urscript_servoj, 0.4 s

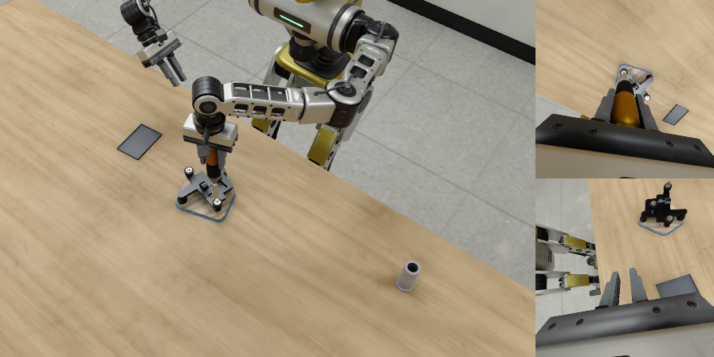R joints 89 80 -87 122 -59 67 -54, 351 -204 175, 1 62 -78, 100 -1 0, 18. L joints 100 16 -83 62 -86 103 -113, 544 91 237, 1 0 -100, 34 -94 0, 34. Torso joints 335. Base. Camera 1108 648 1228, -49 -34 -80, -60 80 2
servoj([1.5565, 1.3945, -1.5210, 2.1284, -1.0238, 1.1624, -0.9363]) # right
rq_move(214) # right
servoj([1.7391, 0.2729, -1.4468, 1.0785, -1.5062, 1.7923, -1.9694]) # left
rq_move(177) # left
set_torso([0.335])
set_base([0.000, 0.000, 0.0000])

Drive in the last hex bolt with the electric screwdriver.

servoj([1.5546, 1.3977, -1.5214, 2.1300, -1.0221, 1.1581, -0.9414]) # right
servoj([1.7300, 0.2820, -1.4499, 1.0900, -1.5105, 1.7837, -1.9690]) # left
rq_move(201) # left
set_base([0.000, 0.000, -0.0005])
